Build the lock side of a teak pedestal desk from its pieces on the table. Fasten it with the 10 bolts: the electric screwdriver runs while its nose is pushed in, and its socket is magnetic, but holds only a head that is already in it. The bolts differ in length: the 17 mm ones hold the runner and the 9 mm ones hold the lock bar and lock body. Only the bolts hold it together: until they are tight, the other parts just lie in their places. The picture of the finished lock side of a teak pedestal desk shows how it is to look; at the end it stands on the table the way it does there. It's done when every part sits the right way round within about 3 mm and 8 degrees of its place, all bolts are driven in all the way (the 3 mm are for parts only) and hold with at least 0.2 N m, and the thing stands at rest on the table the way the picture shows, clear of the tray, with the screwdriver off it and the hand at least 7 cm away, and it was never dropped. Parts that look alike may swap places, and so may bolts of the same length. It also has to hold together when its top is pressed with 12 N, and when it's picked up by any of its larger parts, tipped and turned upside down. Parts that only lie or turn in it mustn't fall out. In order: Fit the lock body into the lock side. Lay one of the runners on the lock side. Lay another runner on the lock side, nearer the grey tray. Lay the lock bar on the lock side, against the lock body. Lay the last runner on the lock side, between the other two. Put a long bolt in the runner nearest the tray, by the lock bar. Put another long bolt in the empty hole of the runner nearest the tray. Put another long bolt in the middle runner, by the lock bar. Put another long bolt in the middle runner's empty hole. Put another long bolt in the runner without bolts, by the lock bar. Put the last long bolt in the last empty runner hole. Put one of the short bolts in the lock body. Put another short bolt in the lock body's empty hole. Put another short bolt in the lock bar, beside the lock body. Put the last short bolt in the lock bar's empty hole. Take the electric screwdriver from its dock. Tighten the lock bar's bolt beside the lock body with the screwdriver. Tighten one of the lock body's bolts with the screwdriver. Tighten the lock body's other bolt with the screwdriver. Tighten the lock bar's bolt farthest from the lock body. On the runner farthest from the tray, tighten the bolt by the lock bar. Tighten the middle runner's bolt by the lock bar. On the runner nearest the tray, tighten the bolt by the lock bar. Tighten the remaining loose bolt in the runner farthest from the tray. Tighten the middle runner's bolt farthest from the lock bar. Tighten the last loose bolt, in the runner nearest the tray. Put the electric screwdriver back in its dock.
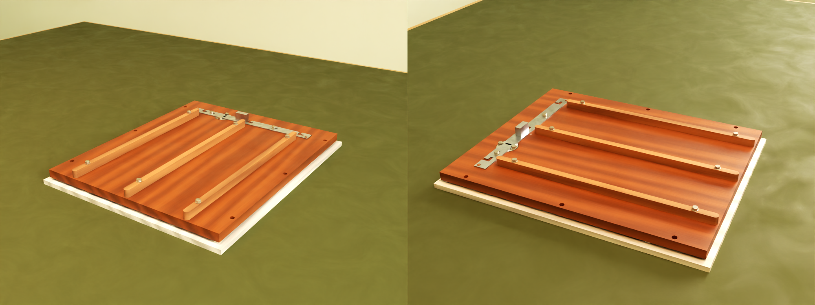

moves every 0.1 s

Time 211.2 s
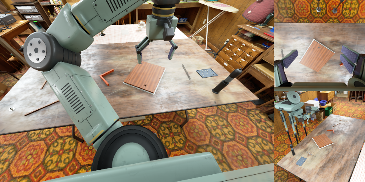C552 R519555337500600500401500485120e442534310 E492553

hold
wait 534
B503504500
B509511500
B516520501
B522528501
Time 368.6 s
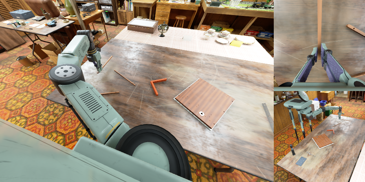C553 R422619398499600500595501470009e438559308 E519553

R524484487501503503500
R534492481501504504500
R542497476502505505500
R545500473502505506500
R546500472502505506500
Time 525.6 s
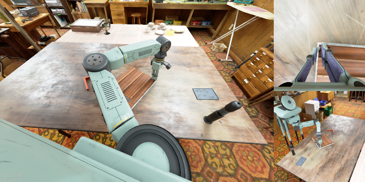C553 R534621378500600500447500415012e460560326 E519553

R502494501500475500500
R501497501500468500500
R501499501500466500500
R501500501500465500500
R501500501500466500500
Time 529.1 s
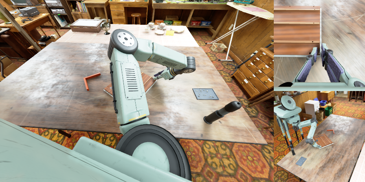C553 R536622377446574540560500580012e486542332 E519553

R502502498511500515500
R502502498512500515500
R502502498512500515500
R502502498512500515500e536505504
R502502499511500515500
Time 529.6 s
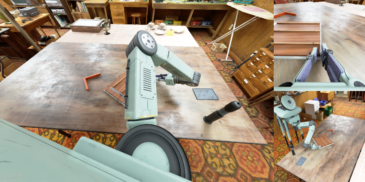C553 R537623376429547553560500580012e503544335 E519553

R502502499511500515500
R501503499509500513500
R501502499507500510500
R501500499505500506500e514503499
hold
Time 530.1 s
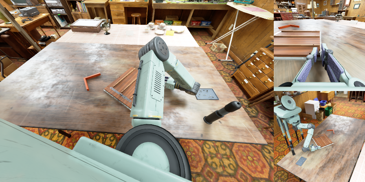C553 R537623375423526558560500580012e516549336 E519553

hold
hold
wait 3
R500501500
R500502500
R500502500
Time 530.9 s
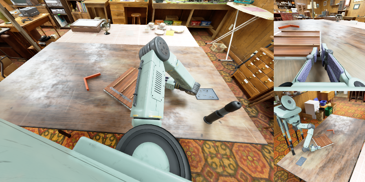C553 R537624375423526558560500580012e517549336 E519553

R500502500
R500503500
hold
R500503500
R500502500
hold
hold
R500501500
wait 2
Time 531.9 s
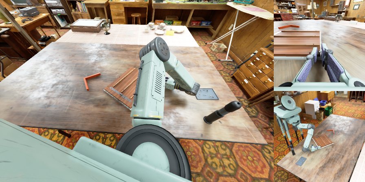C553 R537624375422525558560500580012e517549337 E519553

hold
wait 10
R500501500499500499488
hold
hold
hold
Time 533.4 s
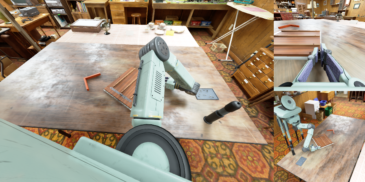C553 R537624375423526558560500580007e517549337 E519553

hold
hold
hold
hold
hold
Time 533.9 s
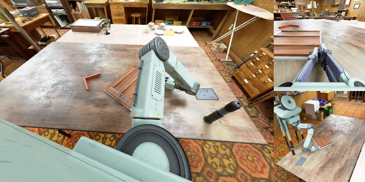C553 R537624375423526558560500580006e517549337 E519553

hold
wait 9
R500499501499500498500
R500497501497500496500
R499493501494500492500
R499489501491500489500
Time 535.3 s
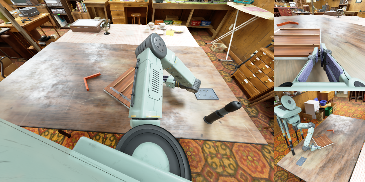C553 R537622375425536556560500580006e513546336 E519553

R498486501490500487500
R498487501489500486500
R494489498489500486500
R489490493489500485500
R483492487489500485500e448493490
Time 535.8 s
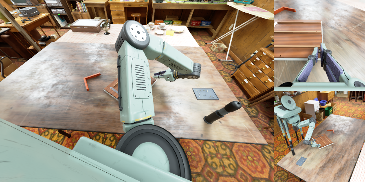C553 R534616374439564546560500580006e495536331 E519553

R478495482489500486500e442503489
R474497479488500486500e437513487
R473498479489500486500e439515483
R472498478489499486500
R472499478488499486500
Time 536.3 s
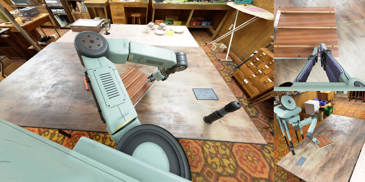C553 R522614363457584533561500580006e464540322 E519553

R473499478488500486500
R473499478489500486500
R473499477489499486500
R474499477488499486500
R474500478488500486500e461524463
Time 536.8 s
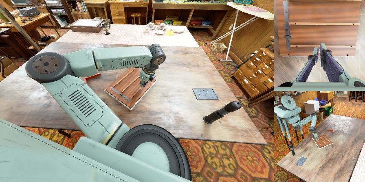C553 R508614351481597515560500580006e438546303 E519553

R473501478488500486500e465519459
R473502477489500486500
R476502479489500487500
R479503481491500489500
R482506485493500493500
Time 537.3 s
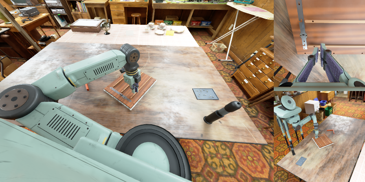C553 R494614339507600495560499580006e423557283 E519553

R487507489496500497500
R493506494
R497504498500500500500
hold
hold
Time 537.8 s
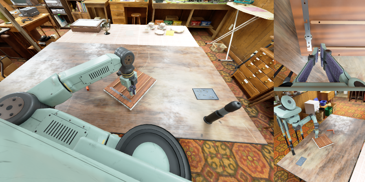C553 R491617337509599493560500580006e421560278 E519553

hold
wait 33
R500501500499500500500
R499502501497500499500
R499503501496500499500
R499503501
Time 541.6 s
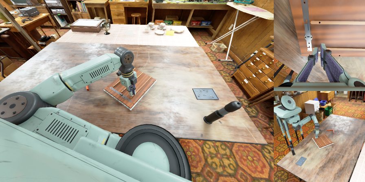C553 R491618337510599489560503580006e421560279 E519553

R500503500
R500504500
R500505500
R500505500
R500504500
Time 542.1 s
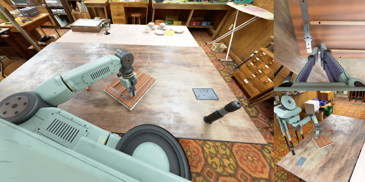C553 R491620337510599489560503580006e421561279 E519553

hold
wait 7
R501500500
R501501500
hold
R500501500
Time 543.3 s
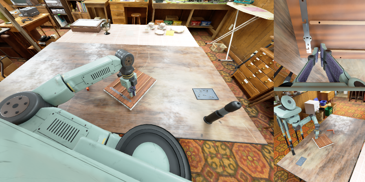C553 R491620337510599489560503580006e421562279 E519553

R500501500
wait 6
Re502482498
hold
hold
R500501500500500500515
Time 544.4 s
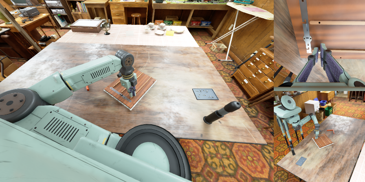C553 R491621337510599489560503580006e422557279 E519553

R500501500500500500505
hold
hold
hold
hold
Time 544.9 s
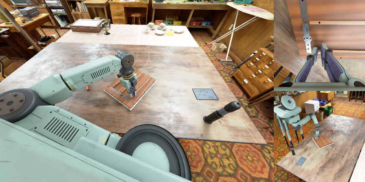C553 R491621337510599489560503580011e422557279 E519553

hold
hold
hold
hold
hold
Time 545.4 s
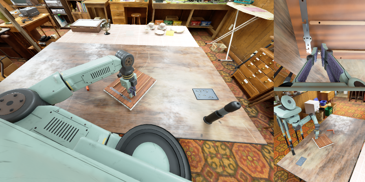C553 R491621337510599489560503580011e422557279 E519553

hold
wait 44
R501498500
R502494500
R507490501500500500508
R516487501
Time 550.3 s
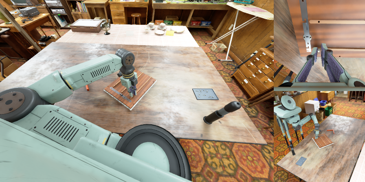C553 R492619337510599489560503580011e422556280 E519553

R526489501501499501500
R537494501
R545499501501499501500
R548502501501498501500
R548502502
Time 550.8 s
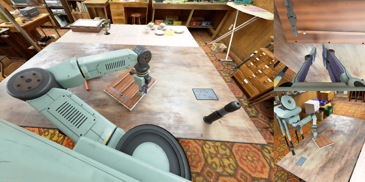C553 R509616338508599491559503581019e431551295 E519553

R548501502501499500500e529496538
R548501503501498501500
R548502503502498501500
R548502502
R550502502502499500500
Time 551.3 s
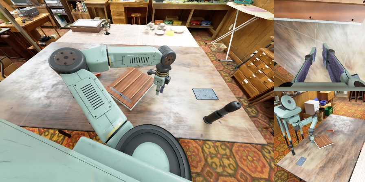C553 R537617340506600493557502582019e448547315 E519553

R549502502501498501500
R549501502501498501500e543499527
R549501502502498500500
R548501501502499500500
R549501501502499501500
